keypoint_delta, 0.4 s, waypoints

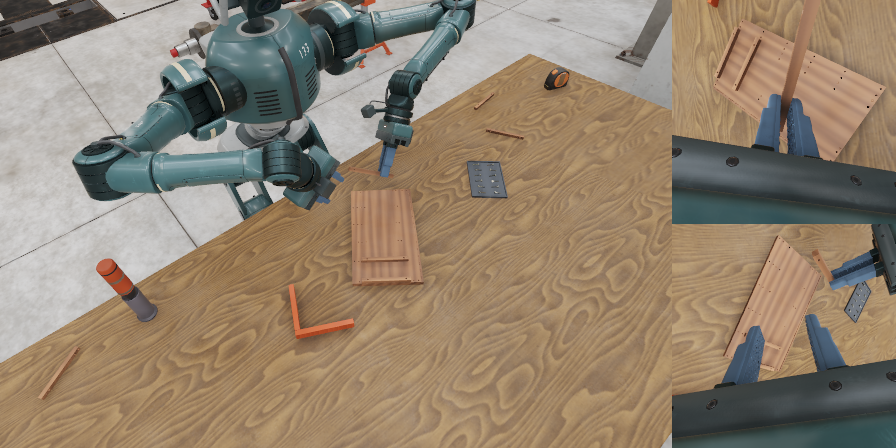R -53 608 610, 32 80 50, 59 -58 56, 44. L 70 696 749, -27 80 -54, -27 48 84, 9. Base. Camera 851, -5 76 64, 100 7 0

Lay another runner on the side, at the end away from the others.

R532522512516487525483472535 L479494463504486476482486494 B500500500
